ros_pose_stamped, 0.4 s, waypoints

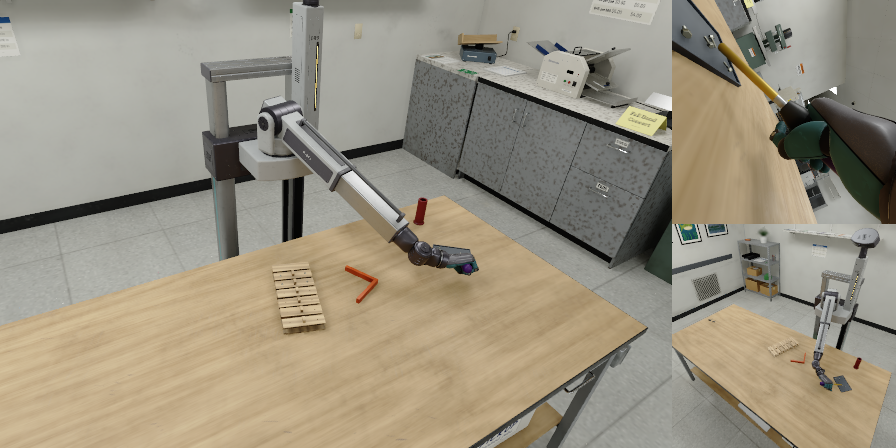R 810 395 790, 57 40 -72, 9 84 53, 0, tips 34 65 102, 19 32 73, 5 29 74, -8 26 68, -20 28 67. Base. Camera 1591 -749 1815, -69 47 -55, 53 85 6
pose: {position: {x: 0.8103, y: 0.3947, z: 0.7901}, orientation: {x: 0.122, y: 0.920, z: 0.251, w: 0.275}}
gripper: {position: 0.0000}
thumb: {thumb_x: 0.0344, thumb_y: 0.0655, thumb_z: 0.1019}
index: {index_x: 0.0190, index_y: 0.0316, index_z: 0.0735}
middle: {middle_x: 0.0054, middle_y: 0.0289, middle_z: 0.0739}
ring: {ring_x: -0.0083, ring_y: 0.0260, ring_z: 0.0683}
little: {little_x: -0.0197, little_y: 0.0276, little_z: 0.0672}
base: {forward: 0.0000, left: 0.0000, turn_left: 0.000}

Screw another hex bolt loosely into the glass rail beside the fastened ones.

pose: {position: {x: 0.8069, y: 0.3910, z: 0.7843}, orientation: {x: 0.140, y: 0.915, z: 0.250, w: 0.285}}
thumb: {thumb_x: 0.0316, thumb_y: 0.0681, thumb_z: 0.1005}
index: {index_x: 0.0207, index_y: 0.0306, index_z: 0.0684}
middle: {middle_x: 0.0054, middle_y: 0.0287, middle_z: 0.0737}
ring: {ring_x: -0.0086, ring_y: 0.0260, ring_z: 0.0631}
little: {little_x: -0.0170, little_y: 0.0286, little_z: 0.0522}
